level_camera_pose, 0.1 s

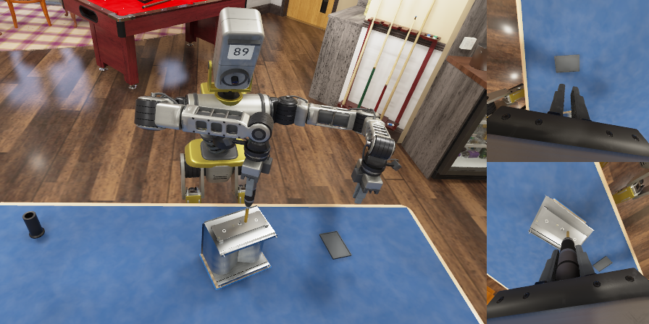R 92 658 689, 1 100 0, 26 0 96, 30. L 457 738 763, 0 100 0, -1 0 -100, 13. Base. Camera 1759, 7 63 77, 99 -11 0
R523665422501600500526500596030 L614684441500600500499500400013 B500500500

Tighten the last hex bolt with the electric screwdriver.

R525661423500600501526499596020
